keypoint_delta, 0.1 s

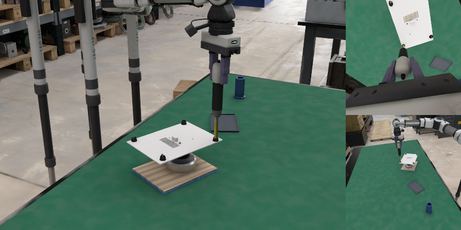R 120 386 1128, -1 100 -5, -53 3 85, 35. Base. Camera 670, 0 40 92, 100 1 0

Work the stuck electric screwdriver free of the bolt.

R500499500495500508506500491
